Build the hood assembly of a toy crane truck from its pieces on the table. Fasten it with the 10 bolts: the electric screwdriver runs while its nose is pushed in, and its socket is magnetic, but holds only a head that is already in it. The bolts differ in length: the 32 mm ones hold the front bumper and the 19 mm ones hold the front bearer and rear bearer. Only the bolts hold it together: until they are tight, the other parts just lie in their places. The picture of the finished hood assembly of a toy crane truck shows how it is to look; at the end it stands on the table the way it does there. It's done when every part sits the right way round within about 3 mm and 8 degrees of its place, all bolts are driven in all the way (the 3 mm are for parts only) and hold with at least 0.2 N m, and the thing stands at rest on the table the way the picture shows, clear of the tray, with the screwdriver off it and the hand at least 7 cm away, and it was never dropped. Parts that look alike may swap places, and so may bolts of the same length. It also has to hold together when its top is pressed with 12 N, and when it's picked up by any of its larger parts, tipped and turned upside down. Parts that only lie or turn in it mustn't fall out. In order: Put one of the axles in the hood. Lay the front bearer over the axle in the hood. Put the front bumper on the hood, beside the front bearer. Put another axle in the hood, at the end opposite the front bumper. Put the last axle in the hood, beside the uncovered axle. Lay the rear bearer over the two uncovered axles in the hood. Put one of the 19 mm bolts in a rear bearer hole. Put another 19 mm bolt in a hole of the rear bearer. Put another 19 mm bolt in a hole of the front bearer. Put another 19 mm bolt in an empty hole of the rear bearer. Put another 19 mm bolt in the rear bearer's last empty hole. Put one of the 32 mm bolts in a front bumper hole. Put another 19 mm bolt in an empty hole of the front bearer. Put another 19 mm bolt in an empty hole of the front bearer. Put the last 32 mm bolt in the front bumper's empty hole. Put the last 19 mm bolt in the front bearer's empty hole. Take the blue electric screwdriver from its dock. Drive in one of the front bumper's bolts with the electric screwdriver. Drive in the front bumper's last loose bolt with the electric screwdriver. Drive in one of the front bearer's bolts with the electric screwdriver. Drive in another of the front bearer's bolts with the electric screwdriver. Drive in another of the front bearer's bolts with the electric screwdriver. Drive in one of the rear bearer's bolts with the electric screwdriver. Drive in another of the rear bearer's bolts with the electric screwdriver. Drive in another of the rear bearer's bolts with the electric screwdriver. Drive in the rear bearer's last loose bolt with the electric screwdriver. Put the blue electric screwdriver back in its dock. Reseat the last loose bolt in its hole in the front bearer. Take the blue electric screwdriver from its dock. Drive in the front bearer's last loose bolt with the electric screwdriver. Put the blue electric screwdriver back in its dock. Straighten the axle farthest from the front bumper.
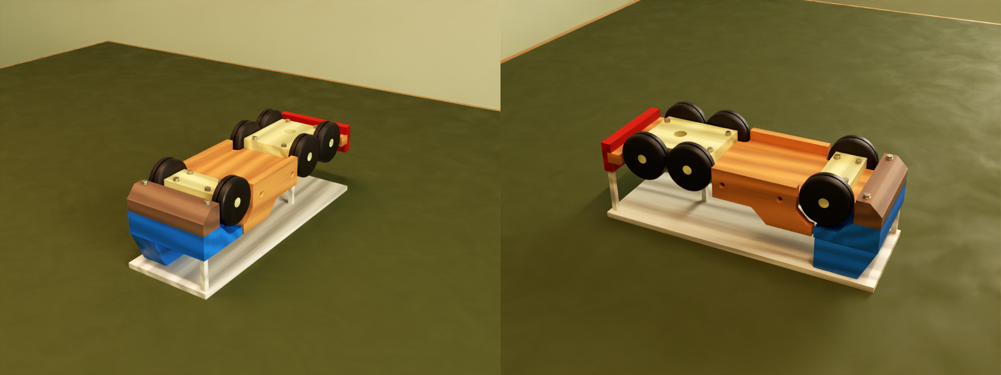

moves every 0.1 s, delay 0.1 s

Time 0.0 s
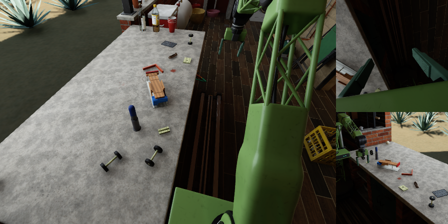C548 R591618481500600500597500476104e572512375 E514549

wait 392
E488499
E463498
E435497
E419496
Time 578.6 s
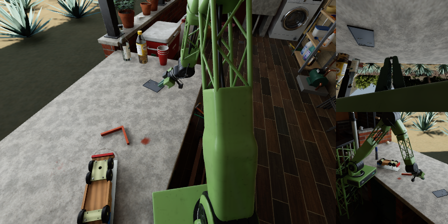C547 R480649441444577530478521405006e523493372 E492548

R527501453496512474500
R527500452495503473500
R526499453494496472500
R525499453493492470500
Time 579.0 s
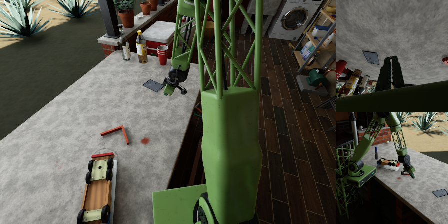C547 R493649420481593531475526407006e516482355 E492548

R526498453492495469500
R527497450488501472500
R525494452486508476500
R523493453484514479500
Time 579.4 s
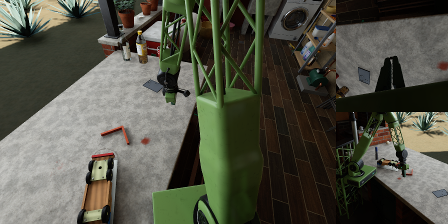C547 R507647395525596514486518403006e509479346 E492548

R518493459484515483500
R513493467486514488500
R508494477489511493500
R504497487493507496500
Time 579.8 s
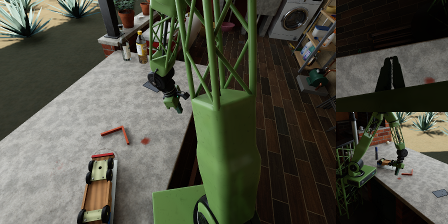C547 R514643379543590488468502405006e506480346 E492548

R502499495496504498500
R500500499
hold
R499500502
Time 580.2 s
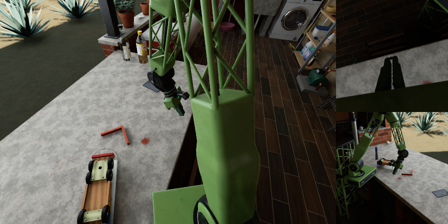C547 R515643377544588483465499406006e505480347 E492548

hold
hold
B498501503
B491505511
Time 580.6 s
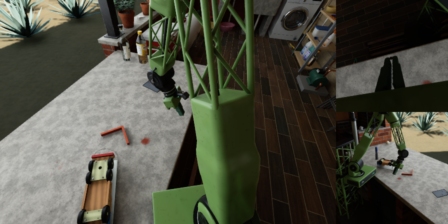C547 R515643377544588483465500406006e505480347 E492548

B481510522
B470516533
B462522543
B456527551
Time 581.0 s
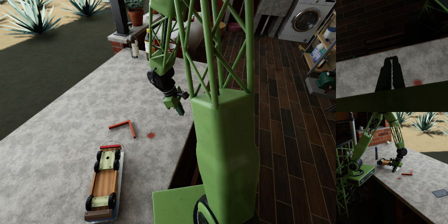C547 R515643378544588483465500406006e505480347 E492548

B451532557
B449536561
B449540564
B452542564
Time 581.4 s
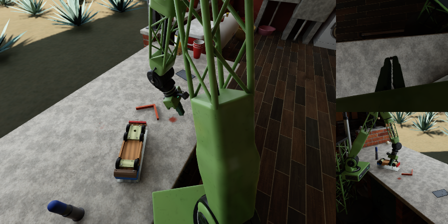C547 R515643378544588483465500406006e501480343 E492548

B456542561
B462540556
B468537549
B475532540
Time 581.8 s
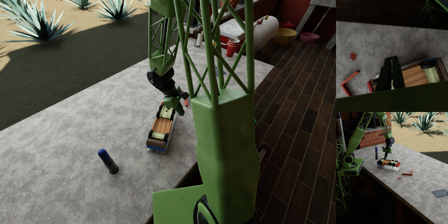C547 R515643378544588483465500406006e505480347 E492548

B482525530
B489516520
B496507509
hold
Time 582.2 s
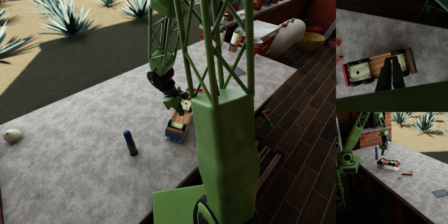C547 R515643378544588483465500406006e505480347 E492548

hold
hold
hold
hold
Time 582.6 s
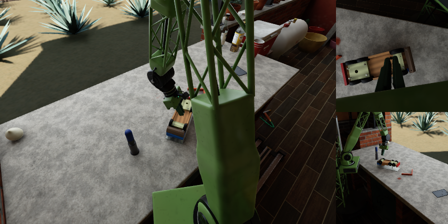C547 R515643378544588483465500406006e506480347 E492548

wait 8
R500501500
R499504500
R499510500501500500500
R499517500502500501500
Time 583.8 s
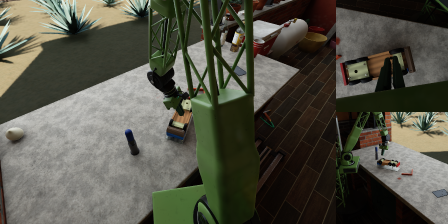C547 R515644378544588483465500406006e504482349 E492548

R499521500
R500520499499499500500
R500518499
R500514499499500499500
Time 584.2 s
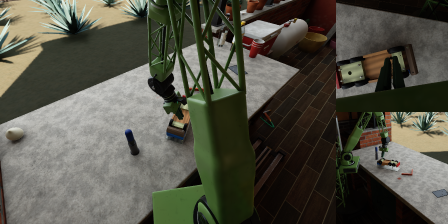C547 R515654377544588484466500406006e501487357 E492548

R499510500
R499506500
R500503500
hold
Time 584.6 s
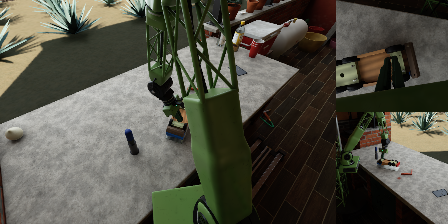C547 R514657377544588483465500406006e499489360 E492548

hold
hold
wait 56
R500501500500500501500
R501502500
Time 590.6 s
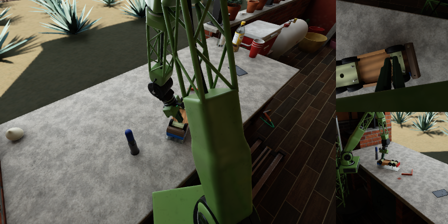C547 R514657377544588483465500406006e499489360 E492548

hold
R500501500
R500501500
R500502500
hold
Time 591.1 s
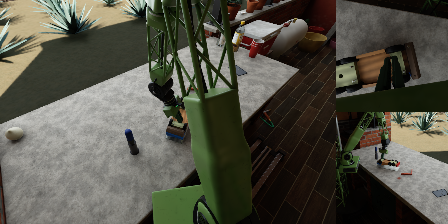C547 R515658377544588483465500406006e499490361 E492548

hold
hold
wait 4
R500501501499500501500
hold
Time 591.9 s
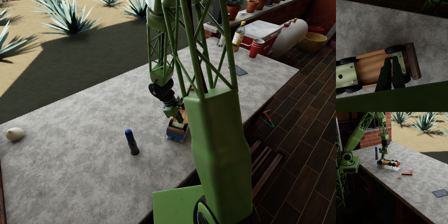C547 R515658377543589483465499406006e499490361 E492548

R500501501
hold
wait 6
R500501500
R500502500
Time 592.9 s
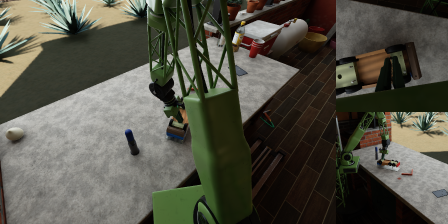C547 R515658378543589483465498406006e499490362 E492548

hold
hold
R500501500
hold
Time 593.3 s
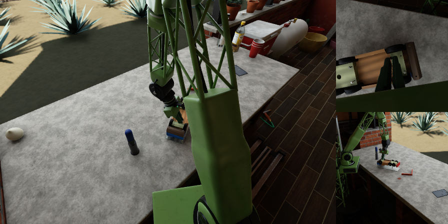C547 R515659378543589483465498406006e499491362 E492548

R500501500
R500501500
R500502500
hold
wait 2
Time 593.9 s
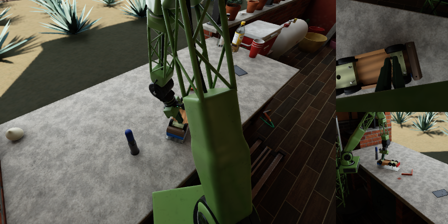C547 R515659378543588483465499406006e499491363 E492548

hold
hold
hold
hold
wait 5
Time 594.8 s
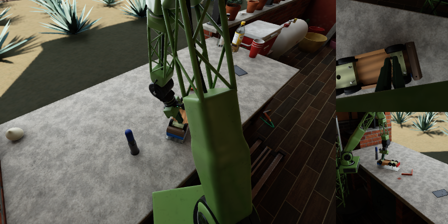C547 R515659378543588483465499406006e499491363 E492548

hold
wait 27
R500501500
R500498500
R500496499
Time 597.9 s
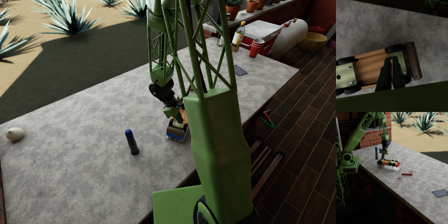C547 R515659378543589483465498406006e499491362 E492548

R500496499
R499498499
hold
hold
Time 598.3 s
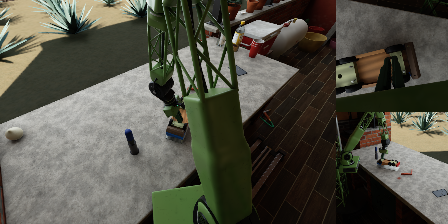C547 R514658377543589483465498406006e499490361 E492548

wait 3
R500501500
R501501501499500500500
R501501501
R501502500
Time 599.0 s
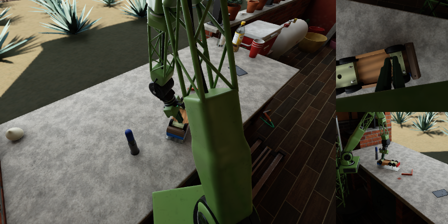C547 R515658377543589482465498406006e499490362 E492548

hold
hold
hold
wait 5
R499500501501500499500
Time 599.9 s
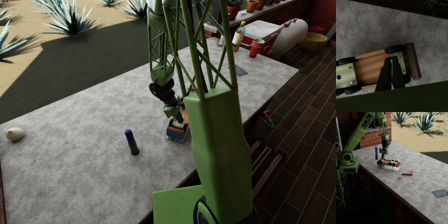C547 R515659377543588482465498406006e499491362 E492548

hold
hold
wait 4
R500501500
R500502500
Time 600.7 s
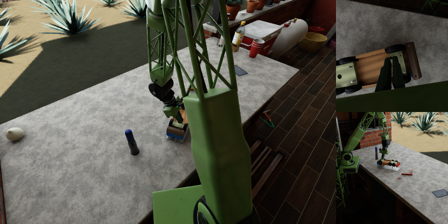C547 R514659378544588483465499406006e499491362 E492548

hold
hold
R500501500
hold
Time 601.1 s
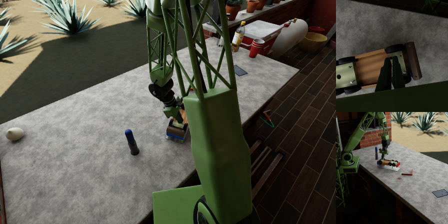C547 R514659378544588483465499406006e498491363 E492548

R500501500
hold
hold
R500502500
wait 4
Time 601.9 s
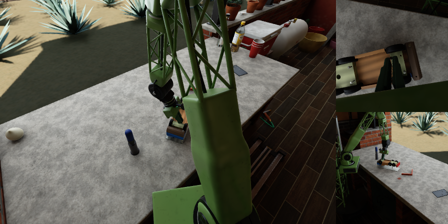C547 R514659378544588483465499406006e498491363 E492548

hold
hold
hold
hold
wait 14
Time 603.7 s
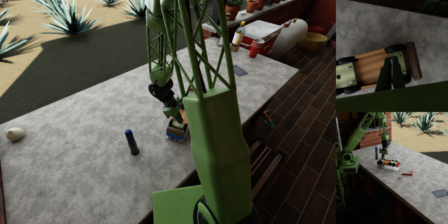C547 R514659378544588483465499406006e498491363 E492548

hold
hold
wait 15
R500500500
R500497500
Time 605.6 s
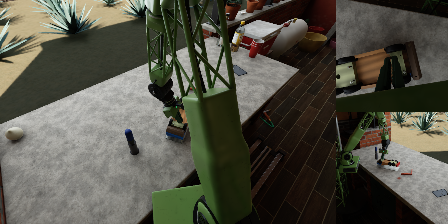C547 R514659377544588483465499406006e498491363 E492548

R500495499
R500496499
hold
hold
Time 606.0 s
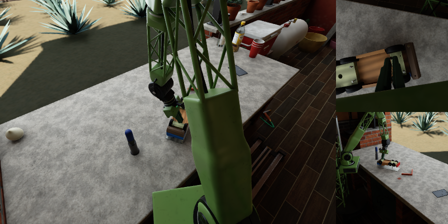C547 R514658377544588483465499406006e499490361 E492548

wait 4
R500501500
R500501500501500499500
R500502500
hold
hold
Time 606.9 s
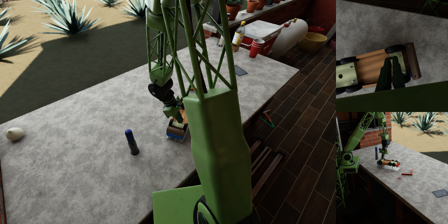C547 R514658377544588483465500406006e498490362 E492548

hold
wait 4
R500501500
R500502500
R500503500
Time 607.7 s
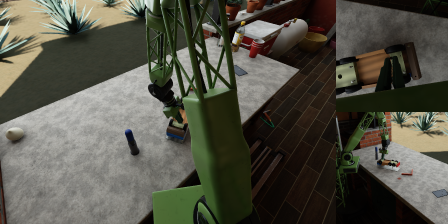C547 R514659377544588483465500406006e498491362 E492548

R500503500
R500503500
R500502500
R500502500
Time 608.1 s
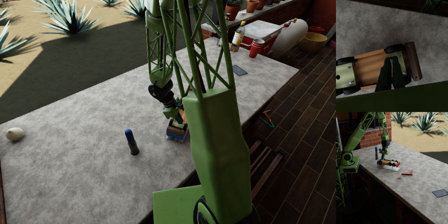C547 R514660377544588483465500406006e498492363 E492548

R500502500
hold
R500501500
hold
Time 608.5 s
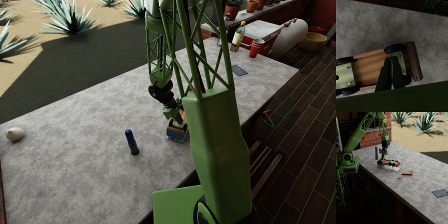C547 R514661377544588483465500406006e497492364 E492548

R500502500
hold
R500501500
hold
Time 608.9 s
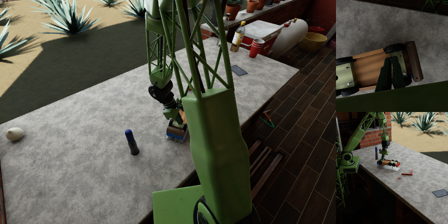C547 R514661377544588483465500406006e497493364 E492548

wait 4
R500500500500500500514
R500500500500500500504
hold
hold
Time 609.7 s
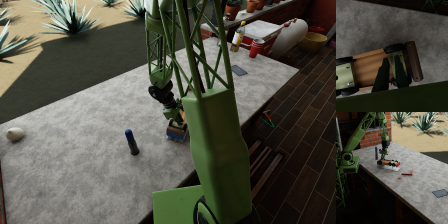C547 R514661377544588483465500406009e497493364 E492548

hold
hold
hold
hold
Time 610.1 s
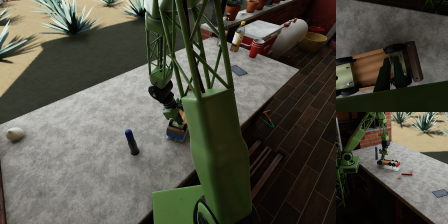C547 R514661377544588483465500406010e497493364 E492548

hold
hold
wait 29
R500498500
R500495500
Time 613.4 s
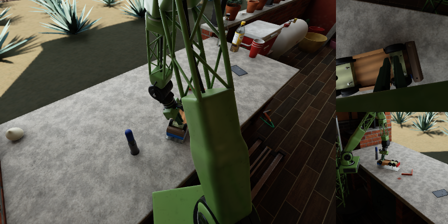C547 R514661377544588483465500406010e497492364 E492548

R500489500
R500483501501500501500
R500479500
R500478500
